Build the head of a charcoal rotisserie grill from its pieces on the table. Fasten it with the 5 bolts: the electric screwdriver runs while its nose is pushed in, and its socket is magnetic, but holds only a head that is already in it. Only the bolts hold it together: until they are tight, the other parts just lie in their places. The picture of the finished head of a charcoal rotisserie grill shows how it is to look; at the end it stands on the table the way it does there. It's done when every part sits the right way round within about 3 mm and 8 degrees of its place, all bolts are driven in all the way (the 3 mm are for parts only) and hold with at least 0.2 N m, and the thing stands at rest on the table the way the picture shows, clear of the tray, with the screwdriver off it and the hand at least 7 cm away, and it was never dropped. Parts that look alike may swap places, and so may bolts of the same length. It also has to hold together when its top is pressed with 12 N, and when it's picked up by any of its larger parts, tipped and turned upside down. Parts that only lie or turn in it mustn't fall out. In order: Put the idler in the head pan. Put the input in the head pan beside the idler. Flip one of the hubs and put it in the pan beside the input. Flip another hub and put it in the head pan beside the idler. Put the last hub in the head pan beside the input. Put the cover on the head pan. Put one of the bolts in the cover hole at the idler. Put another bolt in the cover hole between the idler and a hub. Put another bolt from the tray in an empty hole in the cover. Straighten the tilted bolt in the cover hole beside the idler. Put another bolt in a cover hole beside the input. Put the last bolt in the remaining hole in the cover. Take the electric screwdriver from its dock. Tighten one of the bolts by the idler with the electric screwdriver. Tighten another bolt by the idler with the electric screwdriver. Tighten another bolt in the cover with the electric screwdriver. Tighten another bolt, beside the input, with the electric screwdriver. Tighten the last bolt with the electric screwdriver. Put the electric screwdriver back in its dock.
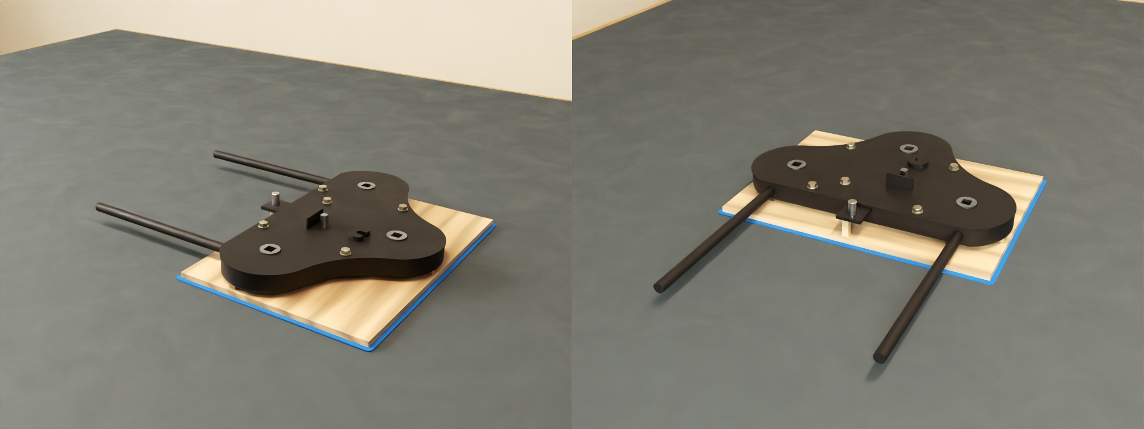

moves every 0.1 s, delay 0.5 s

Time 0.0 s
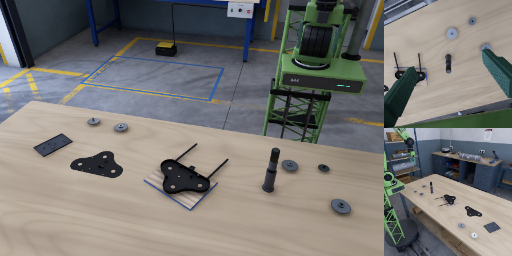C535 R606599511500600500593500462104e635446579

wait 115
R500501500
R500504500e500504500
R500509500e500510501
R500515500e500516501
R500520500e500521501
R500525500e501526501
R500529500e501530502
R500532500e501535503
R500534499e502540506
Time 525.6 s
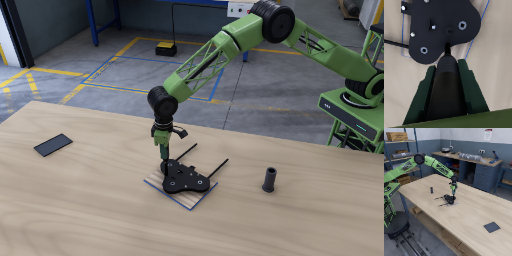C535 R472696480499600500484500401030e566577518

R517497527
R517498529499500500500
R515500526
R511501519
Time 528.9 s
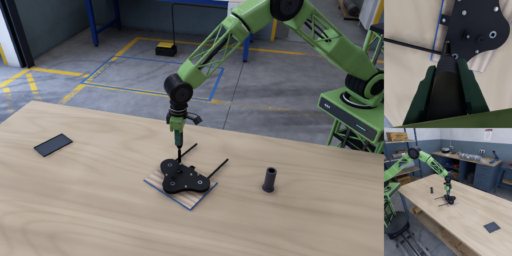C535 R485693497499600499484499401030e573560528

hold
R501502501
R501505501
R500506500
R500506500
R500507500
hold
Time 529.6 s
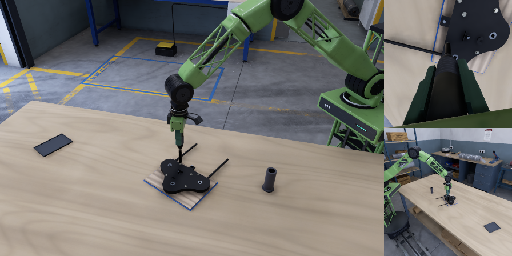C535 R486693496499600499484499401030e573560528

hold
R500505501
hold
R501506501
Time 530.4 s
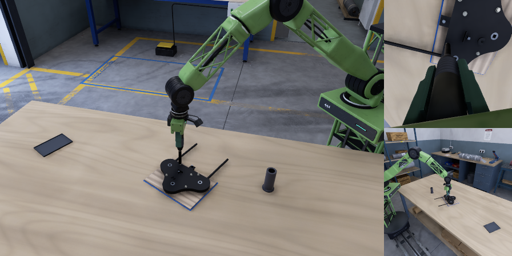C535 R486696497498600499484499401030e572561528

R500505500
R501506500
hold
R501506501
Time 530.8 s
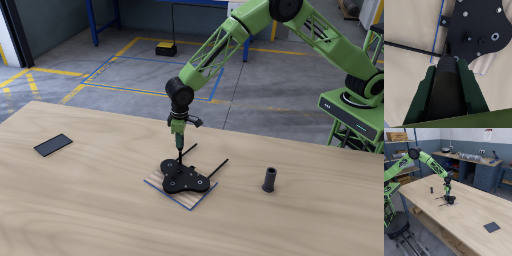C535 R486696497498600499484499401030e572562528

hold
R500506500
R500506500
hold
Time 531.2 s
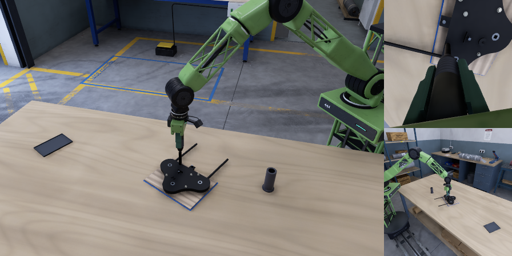C535 R486697497498600499484499401030e572562528

R501506501
hold
R501506500
hold
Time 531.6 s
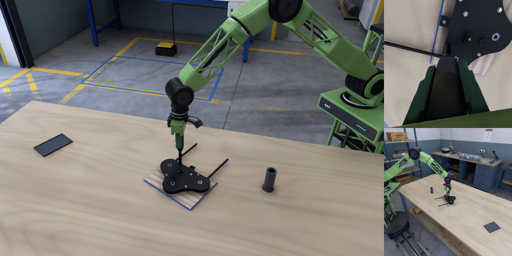C535 R486697497498600499484499401030e572562528

R500506500
hold
R501506501
R501507501
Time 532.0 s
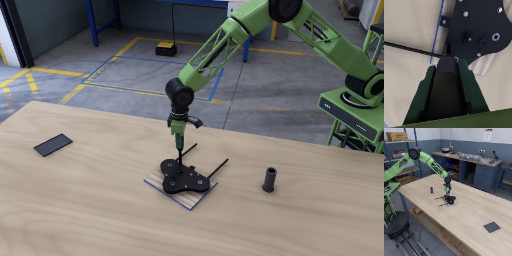C535 R486697497498600499484499401030e572562528

hold
hold
hold
hold
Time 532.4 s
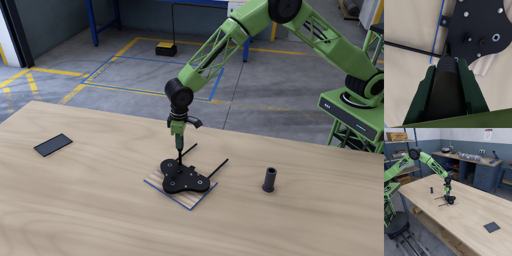C535 R485697496499600499485499401030e572563528

hold
hold
hold
hold
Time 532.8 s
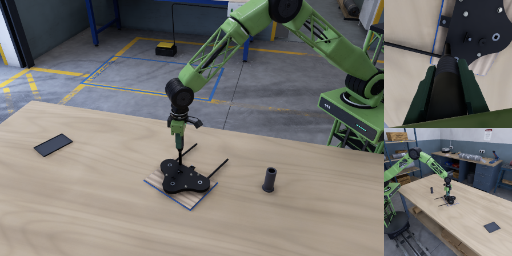C535 R486697497498600499484499401030e572562528

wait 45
R501506500
R501505500
R501503500
R500501501
R500498501
R501497500
R501493500501500500500
R501487500
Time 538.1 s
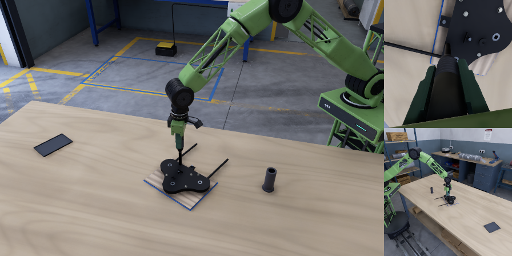C535 R486697497498600499484499401030e572562528

R500480501
R500477500
R500478500
R500483500
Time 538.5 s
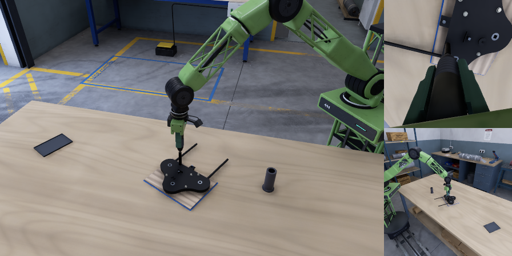C535 R486696496498600499484499401030e572562528

R500490500
hold
hold
hold
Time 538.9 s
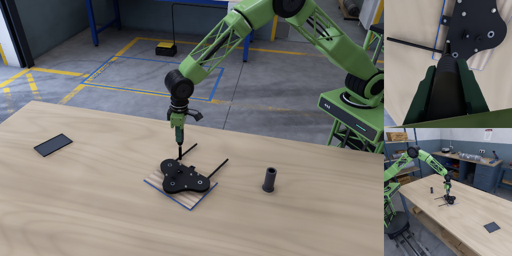C535 R486686497499600500484499401030e576557529

hold
hold
hold
R505499499
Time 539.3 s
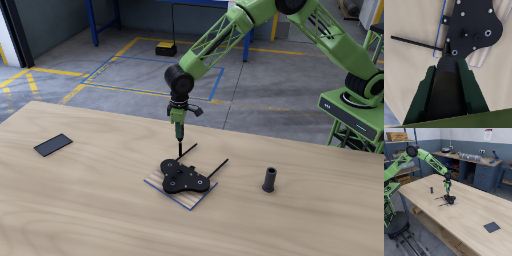C535 R486684497499600500484500401030e577556529

R511498497
R520496493
R529495491
R537493488
R542492487
R545492486
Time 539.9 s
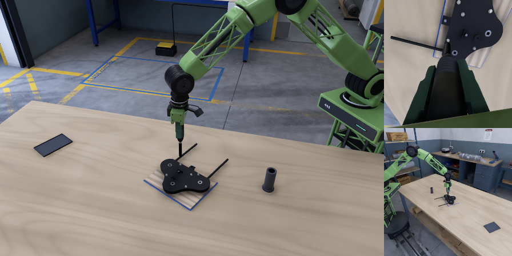C535 R487684496499600500484500401030e577555529

R546492487
R546491487
R546491486
R547492485
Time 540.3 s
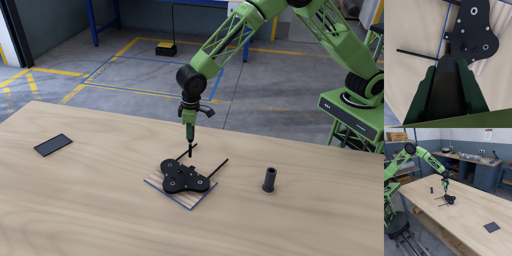C535 R501682492498600500484499401030e587545526

R547493485
R547493485
R546492486
R546493487
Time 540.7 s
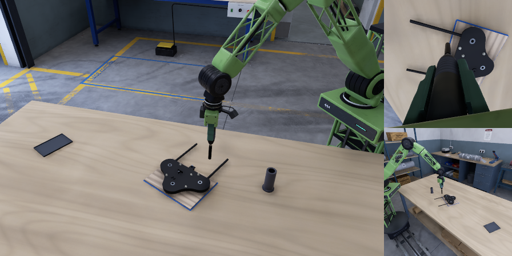C535 R521679485498600500484499401030e600536523

R545493487
R545493486
R543493487
R538493489501500499500
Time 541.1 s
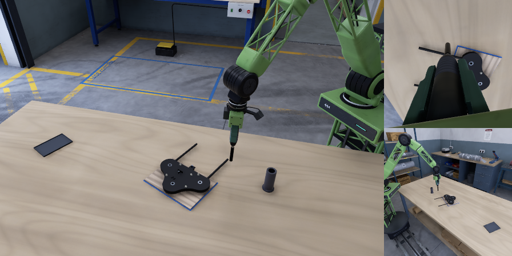C535 R539676479498600500484499401030e609529520

R531494491
R521496493
R512498496
R505499498
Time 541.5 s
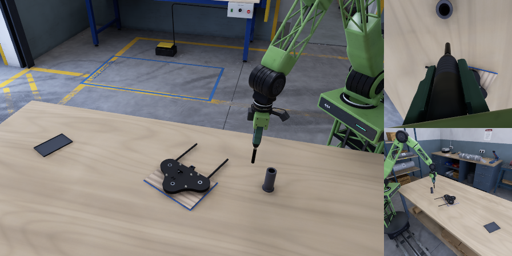C535 R560674473498600500484500401030e622523517

hold
hold
hold
hold
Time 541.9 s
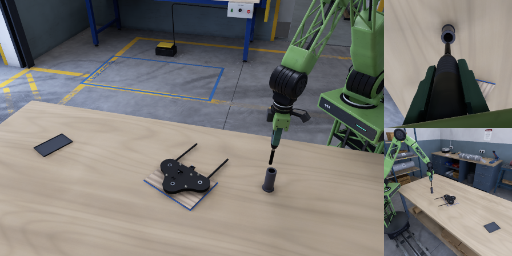C535 R573671469499600501484501401030e631519515

hold
hold
hold
hold
hold
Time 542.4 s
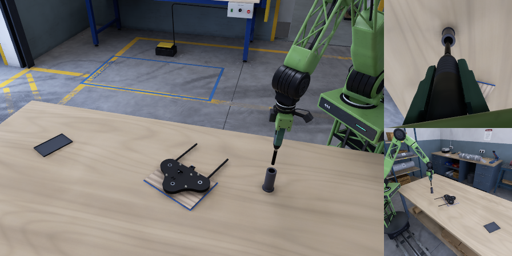C535 R575671469499600501484501401030e631518515

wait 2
R500502500
R500504500
R500509500
R501513500
R501514499
R501511500
R500510500
R500510500
R500510500
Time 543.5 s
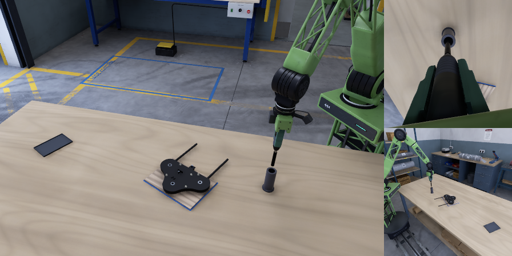C535 R575674469499600501484501401030e629520513

R500510500
R499514500
R500518500
R500520500
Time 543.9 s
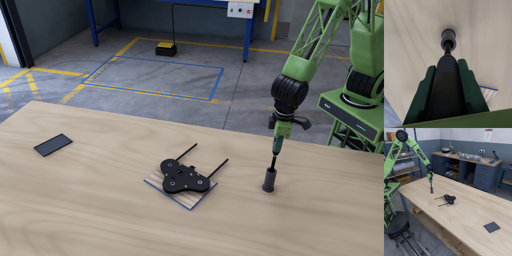C535 R575680468499600501484501401030e626523511

R500521500
R500521500
R500521500
R500516500
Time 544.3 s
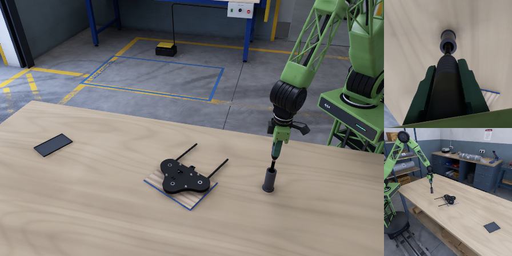C535 R575686468499600501484501401030e623526508

R501511500
R501507500
R500506500
R500505500
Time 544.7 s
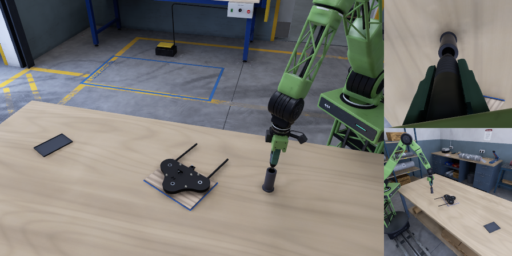C535 R575695468499600501484501401030e619531504

R500503500
hold
R501501501500500500500
hold
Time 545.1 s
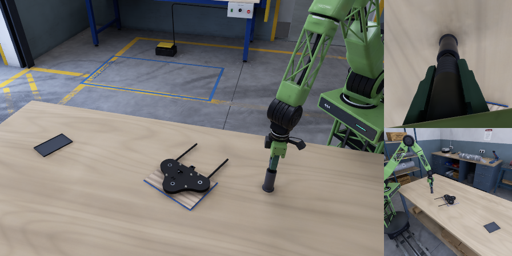C535 R575701468499600501484501401030e615535501

hold
hold
hold
R501501500500500500516
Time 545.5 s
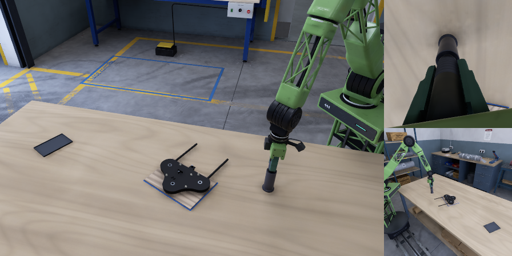C535 R575702468499600501484500401030e615535501

hold
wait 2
R500499501
R500494501
R500485500
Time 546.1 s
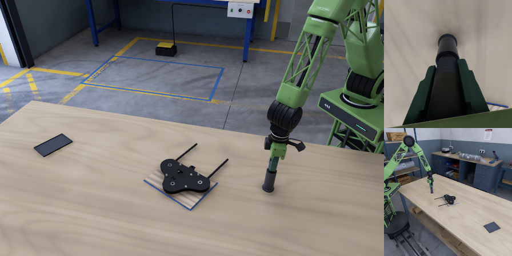C535 R575702468498600500484500401035e615535501

R500474499
R501467500
R501465501
R499465500
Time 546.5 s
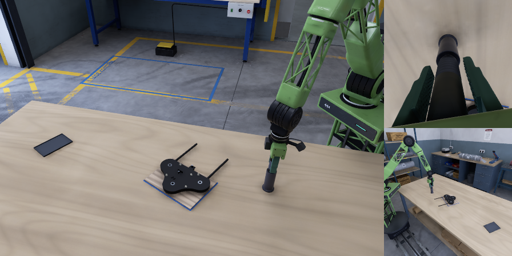C535 R575701469498600500484500401046e615535501

R499467500
R500473500
R500482500
R500490500
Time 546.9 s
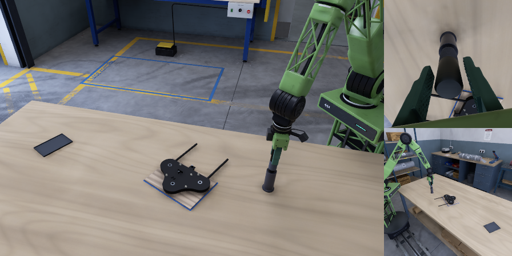C535 R575688469498600500484500401046e623526507

hold
hold
hold
hold
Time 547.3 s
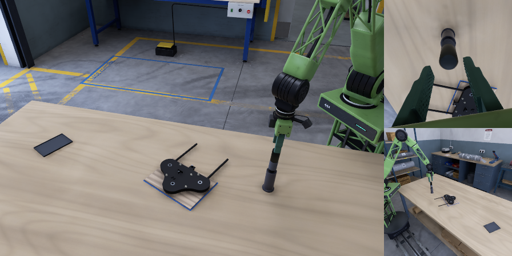C535 R575676469498600500484500401046e628521512

hold
hold
hold
hold
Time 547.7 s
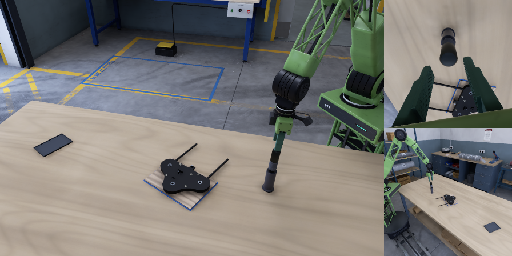C535 R575675469498600500484500401046e630520513

hold
hold
hold
hold
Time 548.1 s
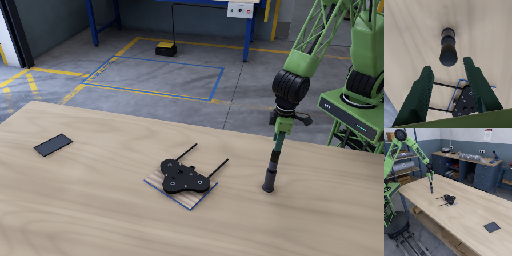C535 R575675469498600500484500401046e630520513

hold
hold
hold
hold
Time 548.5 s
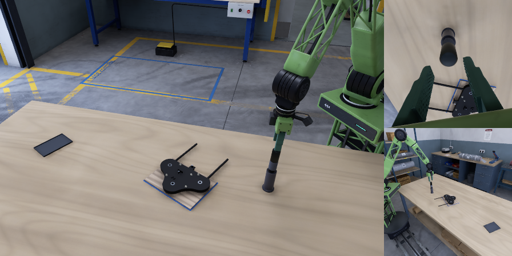C535 R575675469498600500484500401046e630520513

done
